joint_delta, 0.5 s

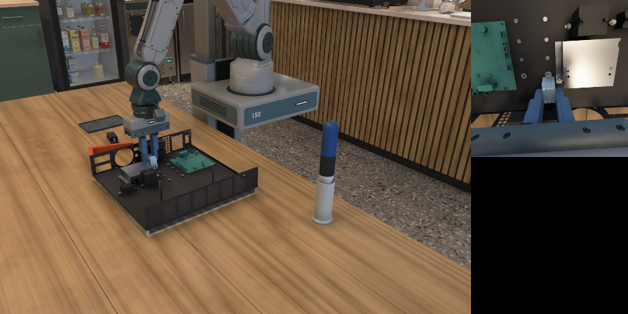R joints 70 38 -7 116 10 26 -88, 171 -438 805, 0 -1 -100, 5 -100 1, 18. Torso joints 500. Base. Camera 1146 -868 1304, -72 54 -43, 59 81 0

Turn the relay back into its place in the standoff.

R458503467495480511534496 B500500500
